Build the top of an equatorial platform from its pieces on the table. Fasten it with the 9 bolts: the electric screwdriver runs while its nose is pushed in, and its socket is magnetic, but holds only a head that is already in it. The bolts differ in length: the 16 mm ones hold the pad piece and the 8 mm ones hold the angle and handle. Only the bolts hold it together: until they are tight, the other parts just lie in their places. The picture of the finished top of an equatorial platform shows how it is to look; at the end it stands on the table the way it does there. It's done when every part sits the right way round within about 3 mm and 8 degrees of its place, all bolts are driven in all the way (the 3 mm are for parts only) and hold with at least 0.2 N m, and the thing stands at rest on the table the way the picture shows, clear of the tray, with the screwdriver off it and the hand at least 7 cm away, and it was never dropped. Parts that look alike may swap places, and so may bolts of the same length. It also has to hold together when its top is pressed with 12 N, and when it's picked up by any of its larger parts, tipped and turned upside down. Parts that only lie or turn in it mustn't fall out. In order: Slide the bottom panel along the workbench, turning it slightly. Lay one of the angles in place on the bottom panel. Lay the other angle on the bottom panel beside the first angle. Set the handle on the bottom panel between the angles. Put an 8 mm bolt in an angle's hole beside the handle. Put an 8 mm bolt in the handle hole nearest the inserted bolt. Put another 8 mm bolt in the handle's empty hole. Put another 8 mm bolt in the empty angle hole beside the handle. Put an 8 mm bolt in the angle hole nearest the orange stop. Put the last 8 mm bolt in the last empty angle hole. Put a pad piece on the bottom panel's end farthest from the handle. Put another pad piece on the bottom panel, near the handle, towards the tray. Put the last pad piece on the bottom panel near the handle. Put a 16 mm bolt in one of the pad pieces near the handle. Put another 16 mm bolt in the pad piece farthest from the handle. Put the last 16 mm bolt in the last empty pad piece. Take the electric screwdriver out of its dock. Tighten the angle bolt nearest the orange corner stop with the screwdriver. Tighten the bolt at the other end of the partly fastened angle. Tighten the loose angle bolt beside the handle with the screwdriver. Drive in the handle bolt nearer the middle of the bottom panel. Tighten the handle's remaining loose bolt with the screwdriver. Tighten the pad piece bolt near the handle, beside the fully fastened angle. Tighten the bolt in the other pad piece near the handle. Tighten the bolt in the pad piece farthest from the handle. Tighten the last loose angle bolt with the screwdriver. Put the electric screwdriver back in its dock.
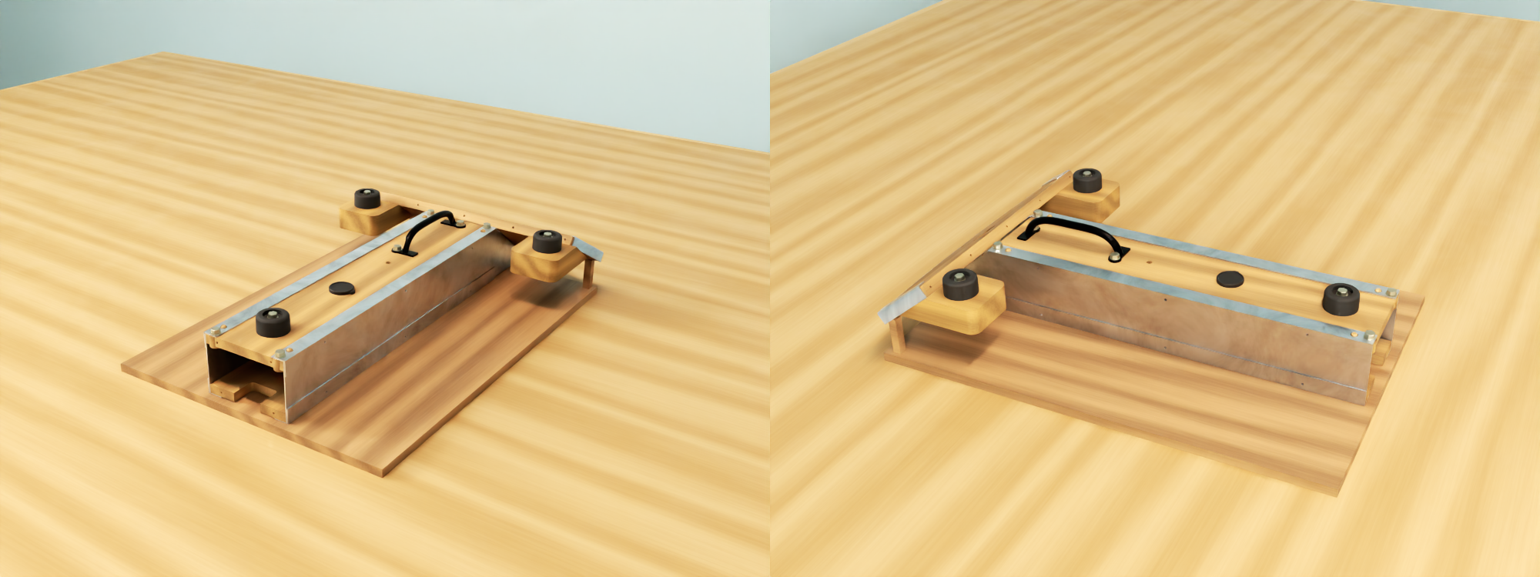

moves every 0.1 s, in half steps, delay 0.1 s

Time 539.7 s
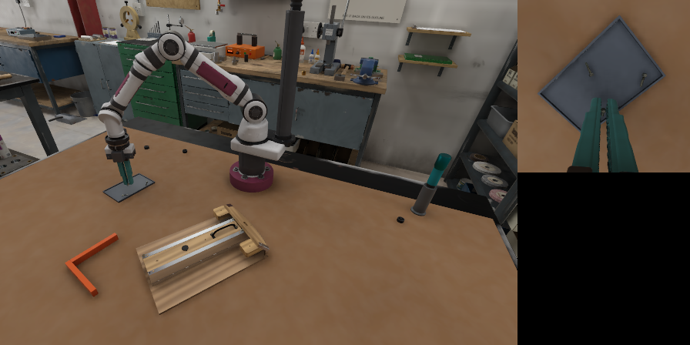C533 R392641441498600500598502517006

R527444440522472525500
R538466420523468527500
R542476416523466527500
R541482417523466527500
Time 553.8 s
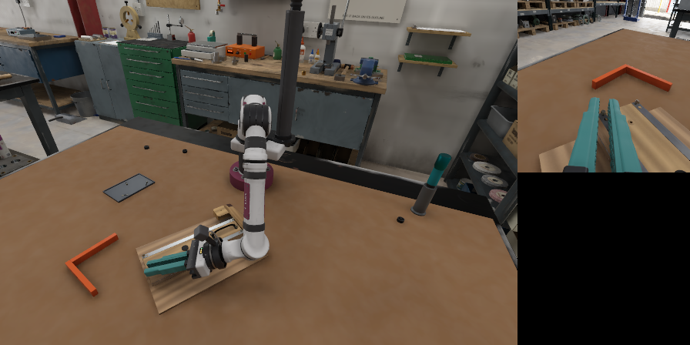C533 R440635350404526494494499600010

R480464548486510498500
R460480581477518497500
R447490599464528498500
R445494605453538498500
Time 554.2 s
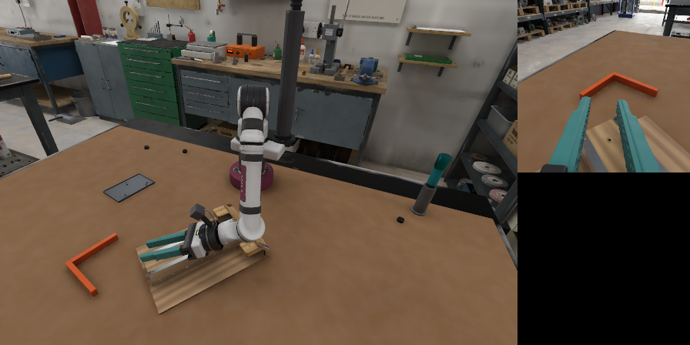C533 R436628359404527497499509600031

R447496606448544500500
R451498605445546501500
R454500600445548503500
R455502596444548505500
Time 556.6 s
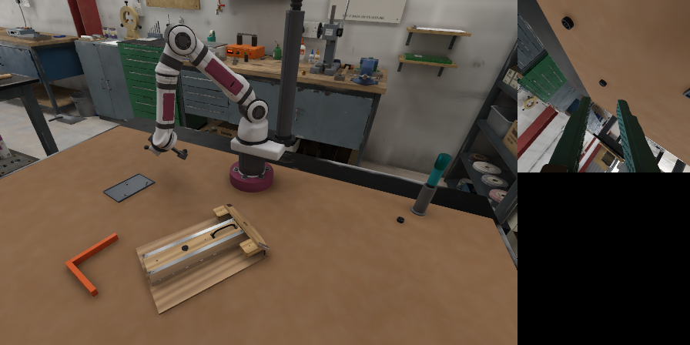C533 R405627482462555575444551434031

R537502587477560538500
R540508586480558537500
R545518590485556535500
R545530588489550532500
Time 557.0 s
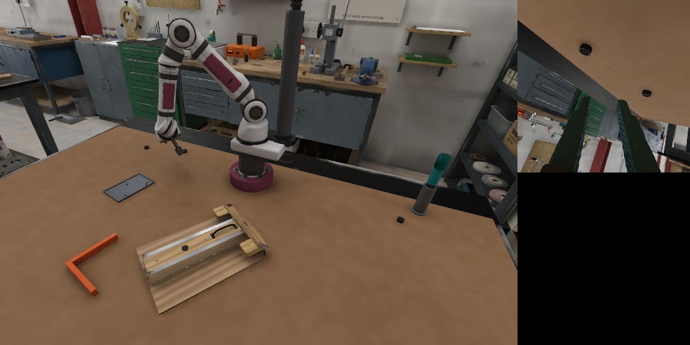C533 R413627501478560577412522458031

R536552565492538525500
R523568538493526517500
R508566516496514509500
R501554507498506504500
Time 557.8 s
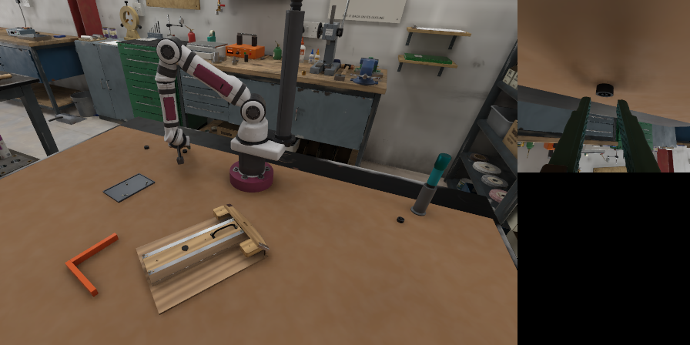C533 R421645517490563577401501487031

hold
hold
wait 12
R500504500
R500506500
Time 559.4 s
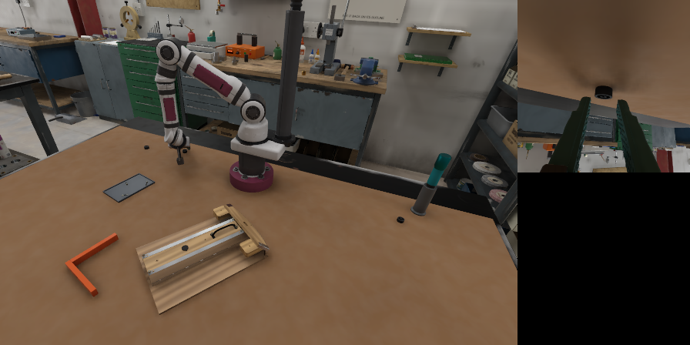C533 R420645517490563577401501486031

R500510500
R500510500
R502512501
R502510501
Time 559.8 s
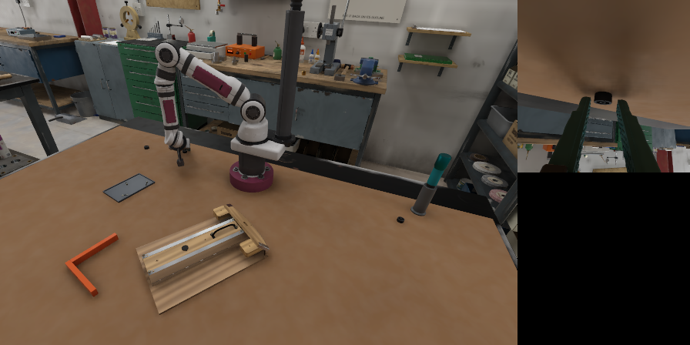C533 R420647517490563577401501486031

hold
R500502500
R500502500500500500494
hold
hold
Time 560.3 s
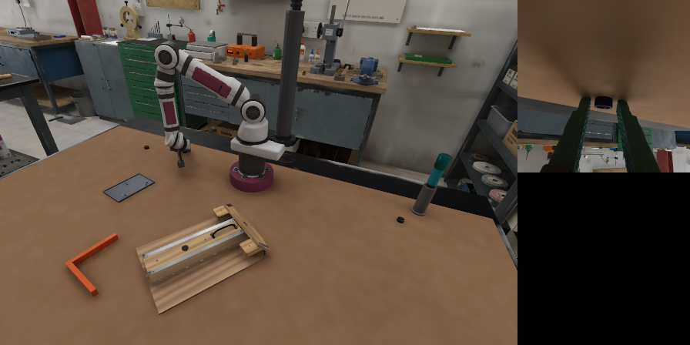C533 R420648517490563577401501487031

hold
R500500500500500500494
hold
R500500500500500500494
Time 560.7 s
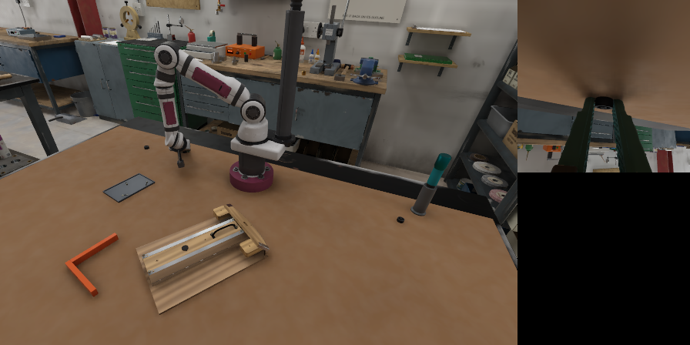C533 R420648517490563577401501486021

hold
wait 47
R500492500
R501482503
R499466497496500498500
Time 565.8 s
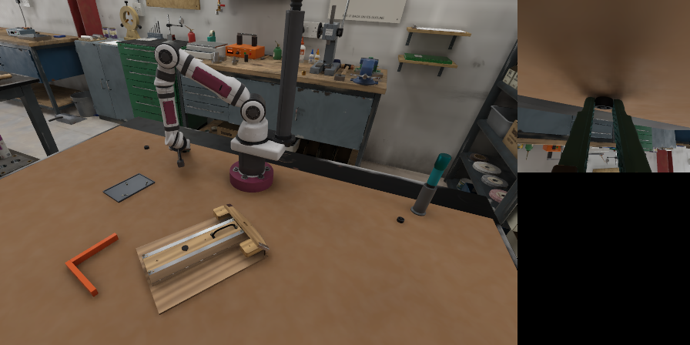C533 R420647517490563577401501486021

R496454488490500498500
R490462461476500494500
R484480435461498490500
R479494422453496489500
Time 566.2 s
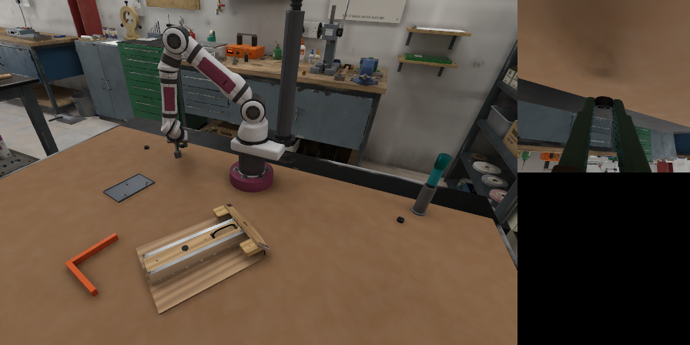C533 R419640512492572569401502486021

R480500424452496491500
R482502429456496492500
R481502436459496494500
R484502441462496493500
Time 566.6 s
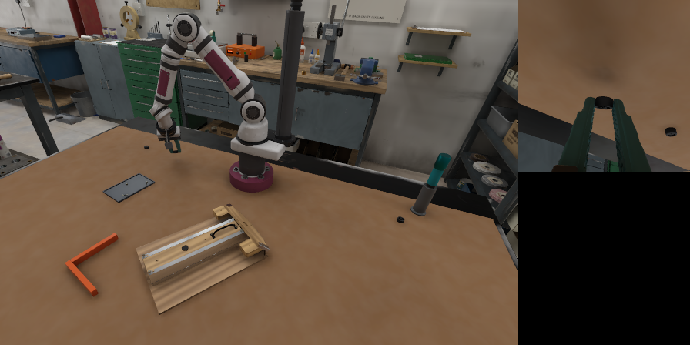C533 R416640496496590544402504482021

R487502443462496493500
R491502444464496493500
R493502445464496493500
R498502443462496493500
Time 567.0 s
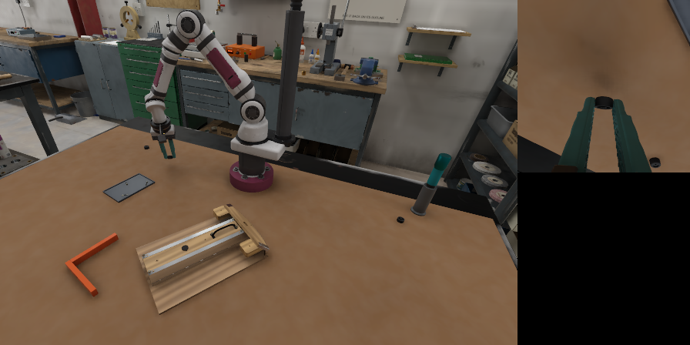C533 R414640485500598520402504479021

R499502441460498492500
R501502435458498491500
R504502428454496490500
R509502417448494489500
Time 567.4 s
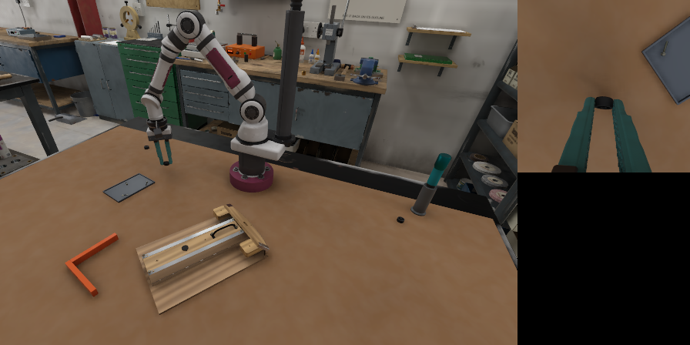C533 R414641474505600496403504476021

R513502406442494489500
R514504400439496490500
R512506399439496490500
R511514416452496491500
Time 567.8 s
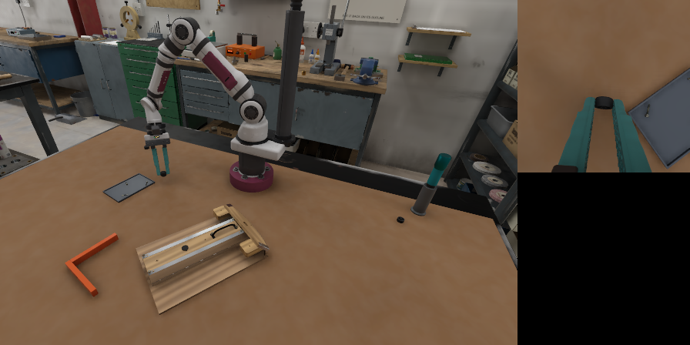C533 R416641452514589456404501471021

R511524442468498493500
R509528469484500497500
R504526486
R502520496
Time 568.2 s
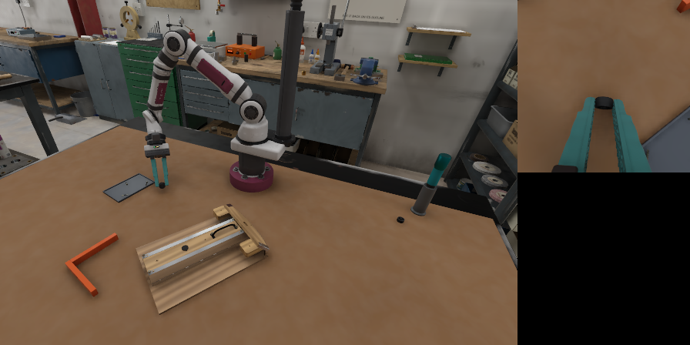C533 R418646441518578440405499470021

R500516500
R500512500
R500508500
hold
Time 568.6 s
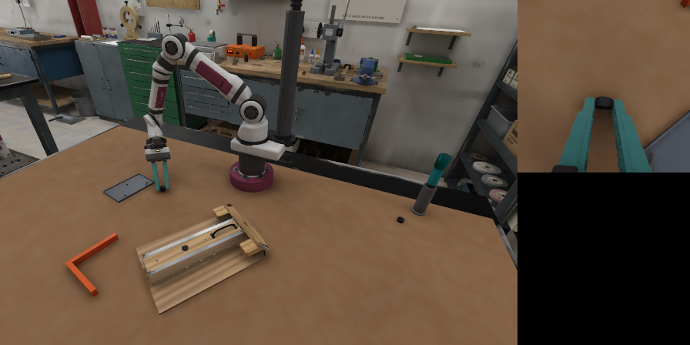C533 R418649441518578440405499470021

R500502500
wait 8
R500500500500500500514
R500500500500500500510
hold
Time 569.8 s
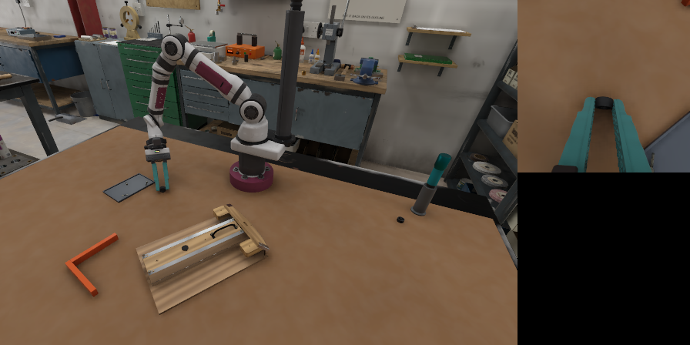C533 R418649441518578440405499470021

hold
hold
hold
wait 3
R500496500
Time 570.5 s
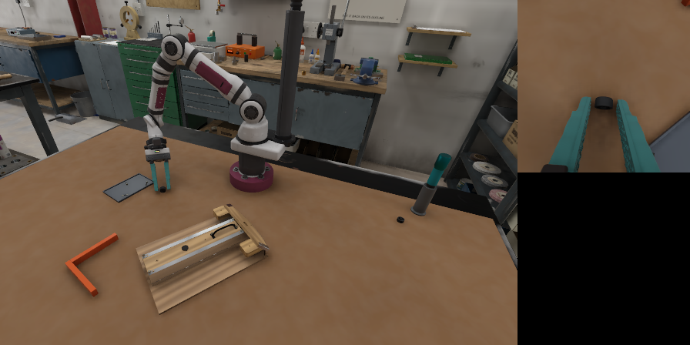C533 R418649441518578440405499470031

R500492500
hold
hold
hold
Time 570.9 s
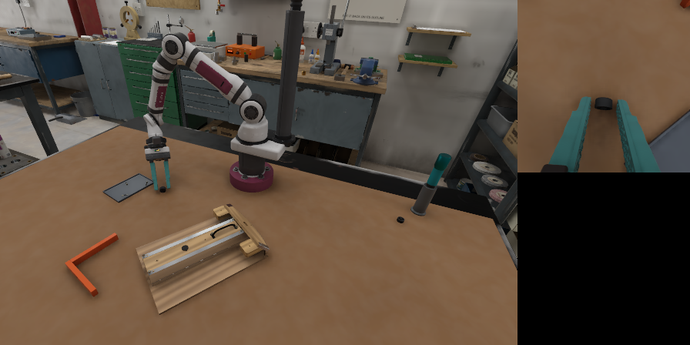C533 R418648441518578440405499470031

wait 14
R500498500
R500492500502500501500
R500486500506500500500
R501484498517500505500
R498486499529500508500
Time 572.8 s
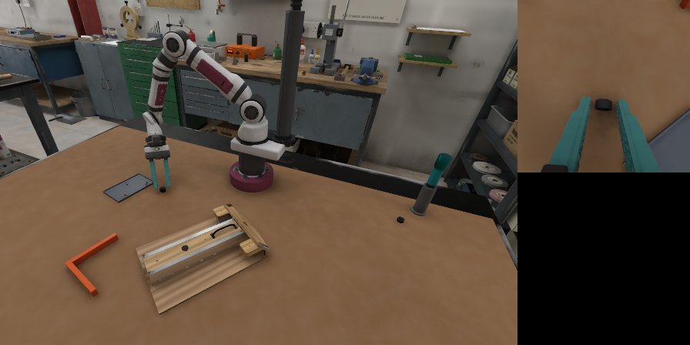C533 R418647441518580443405499470031

R500486500538500512500
R500488500545500512500
R501488498542500513500
R499488497537500511500
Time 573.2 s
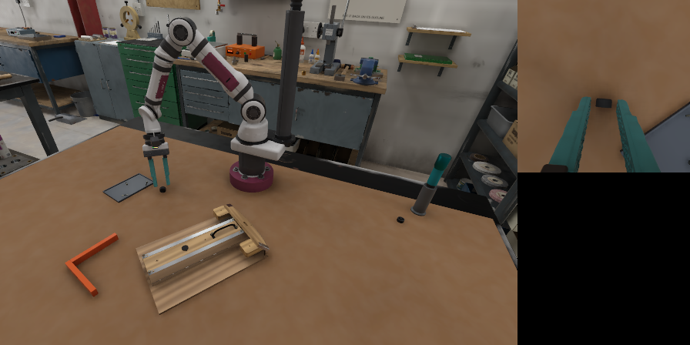C533 R418644441510594468405500470031

R499488497531500509500
R499490497529500508500
R500492496527500509500
R500496496525500508500
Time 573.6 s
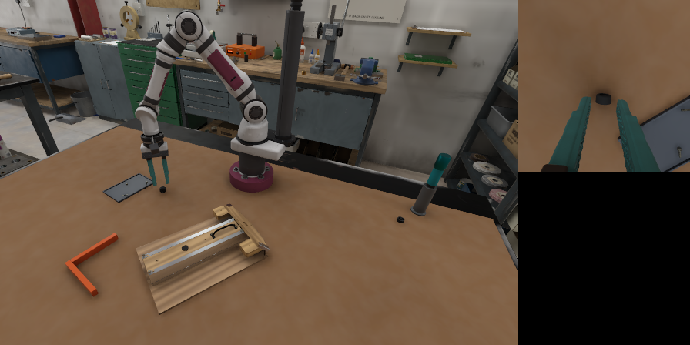C533 R418641441503599490405500469031

R502502496526502506500
R502506496527502507500
R501508498528500510500
R501510498530500511500
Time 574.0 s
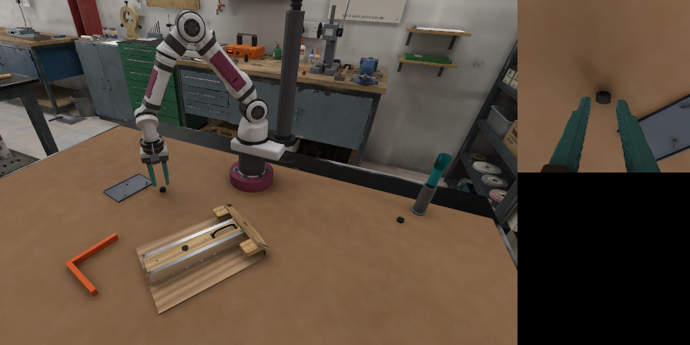C533 R418641441499600507405501469031

R501512498535500510500
R501514498538500512500
R501516498537500511500
R498516499528500510500
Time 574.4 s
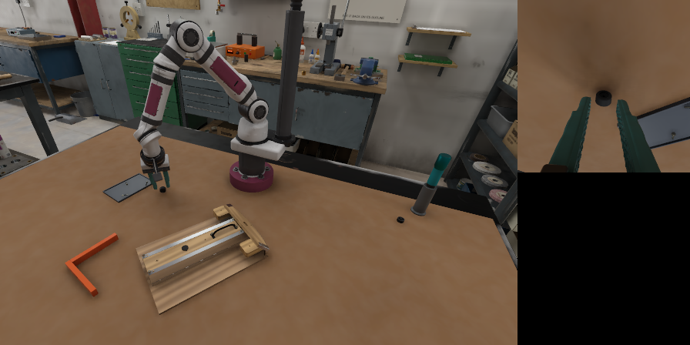C533 R418644440490593534405501469031

R499518502517500507500
R501518503506500502500
hold
R500504500
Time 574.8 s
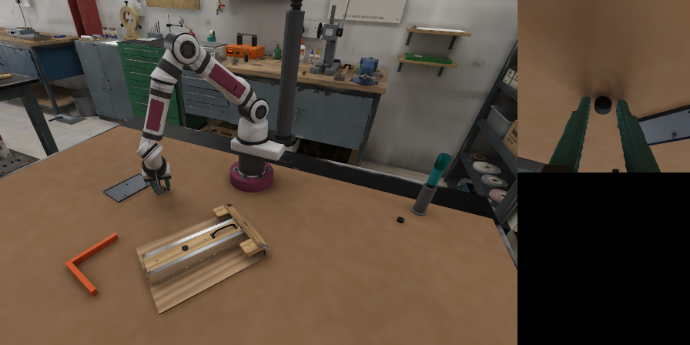C533 R418647441486589544405501469031

hold
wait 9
R500504500
R500508500
R502508501
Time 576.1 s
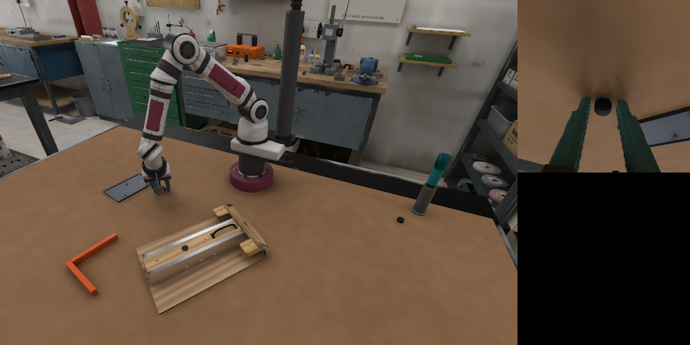C533 R418648441487589543405501469031

hold
R500502500
hold
R500500500500500500494
hold
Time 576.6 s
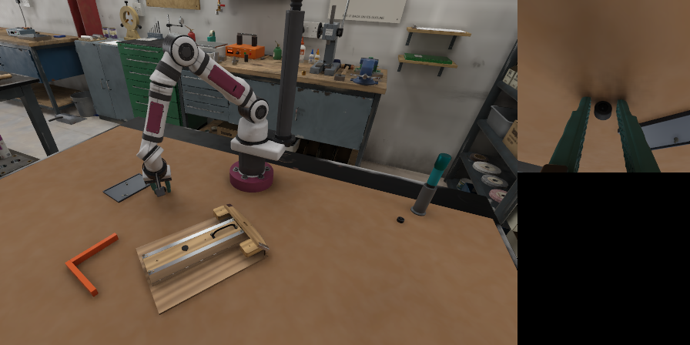C533 R418649441486589543405501469031

hold
R500500500500500500494
hold
R500500500500500500494
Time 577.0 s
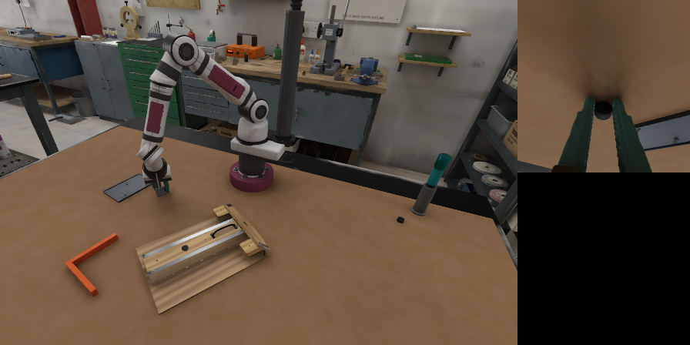C533 R418649441486589543405500469021

hold
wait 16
R500498500
R500488500
R502474501
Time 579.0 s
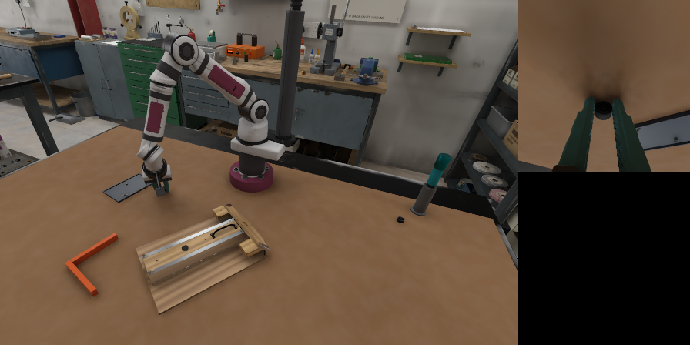C533 R418649441486589543405500469021

R502454501496500498500
R503438497490498494500
R505428483479496489500
R509432463470494483500
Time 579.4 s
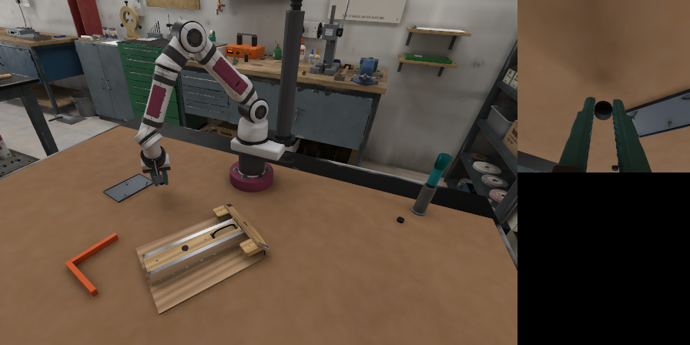C533 R419640440487591540405501468021

R514450434460492477500
R519470408453492474500
R523486393448490474500
R528494386444490472500
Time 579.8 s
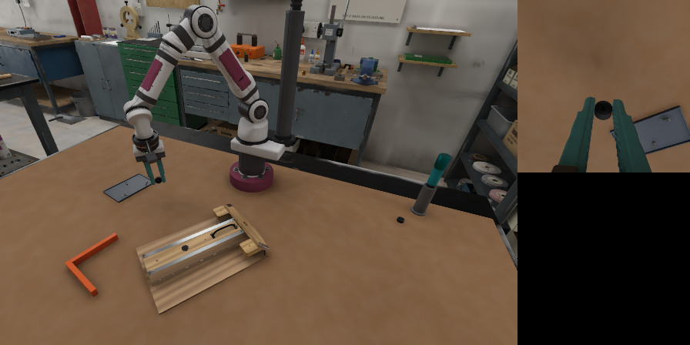C533 R422629425502599510408506462021

R529498384443490472500
R530500382441490471500
R531500381439488470500
R530498378439488470500
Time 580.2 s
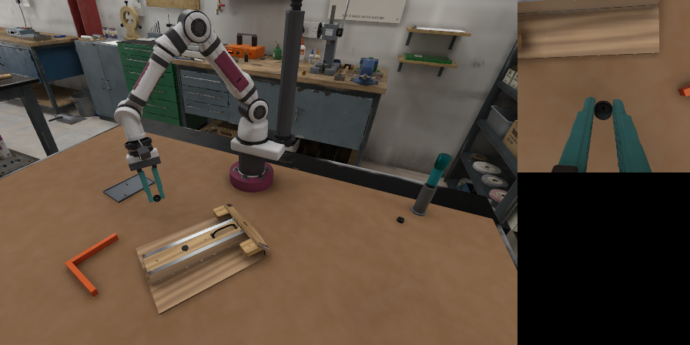C533 R428630404520596478412508454021

R531496374437490469500
R531496374437490469500
R532494377436492471500
R533494386442492473500
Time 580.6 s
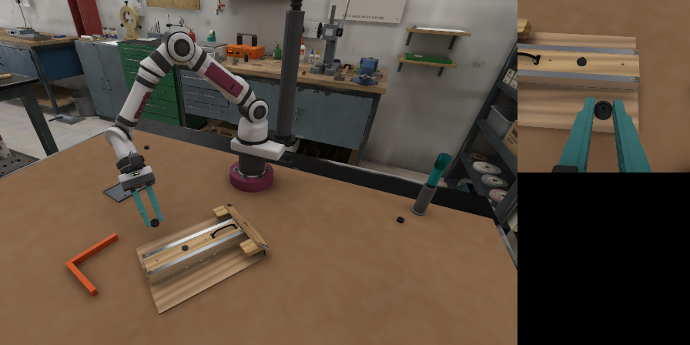C533 R436629375544569442418505443021

R528502401457494480500
R522514422473498487500
R513526458485500494500
R504530484493500497500
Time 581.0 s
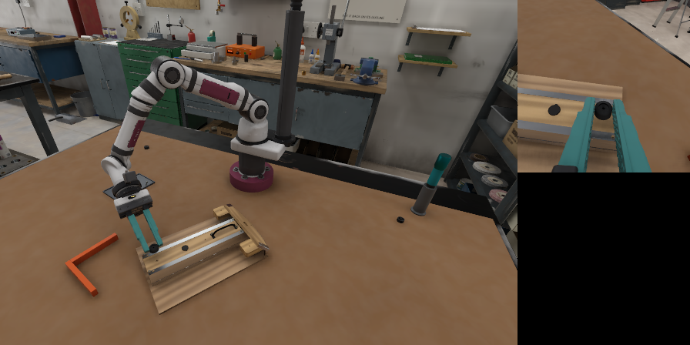C533 R441630358554547430421500439021

R501528498
R501520498
R500514500
R500508500
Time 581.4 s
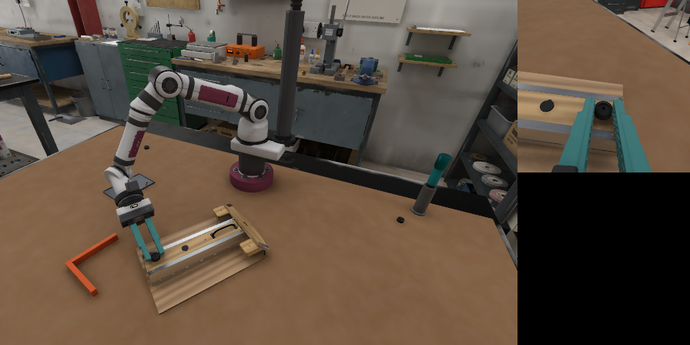C533 R442635356555543428421499439021

hold
hold
R500502500
hold
hold
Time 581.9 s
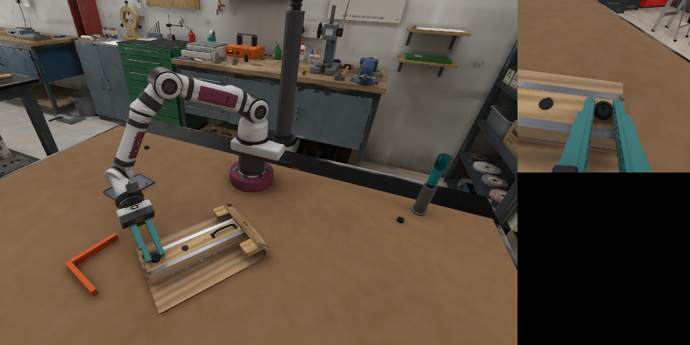C533 R442636356555544428421499439021

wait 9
R503500499
R505502498
R506504496
hold
hold
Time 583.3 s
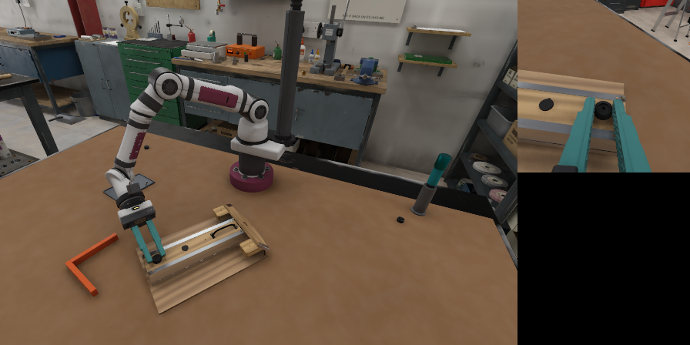C533 R442637355555544428421499439021

hold
hold
hold
hold
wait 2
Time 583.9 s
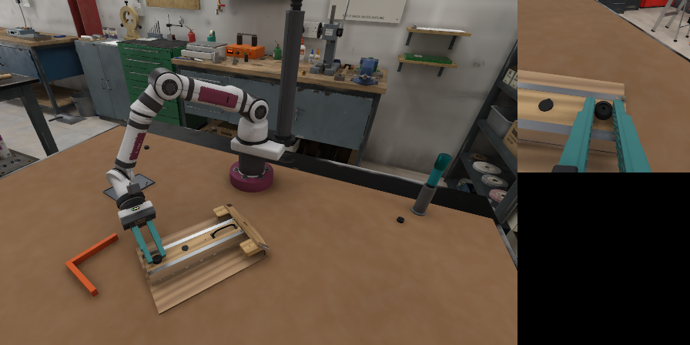C533 R443637355555543428421499439021

hold
hold
hold
hold
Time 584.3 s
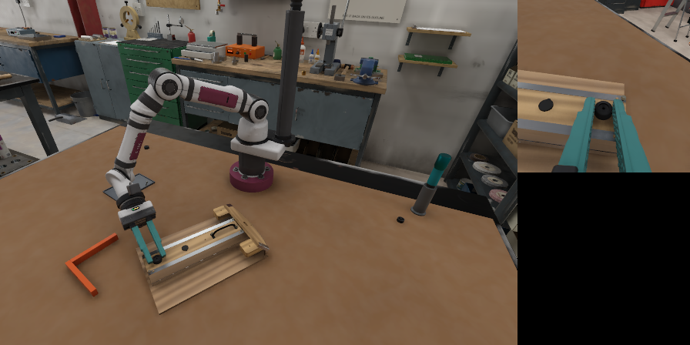C533 R443637355555543428421499439021

hold
R497502501
hold
hold
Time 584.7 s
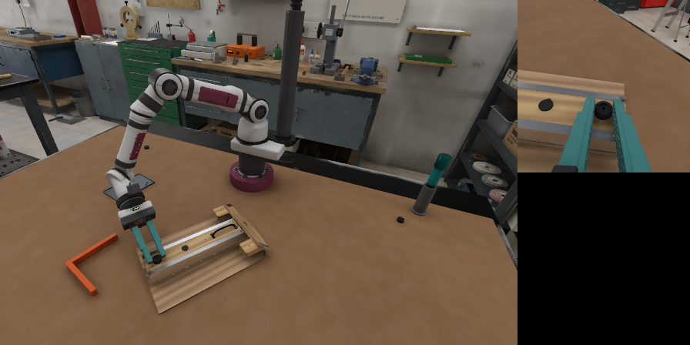C533 R442637355555543428421499439021

hold
R500502500
hold
hold
hold
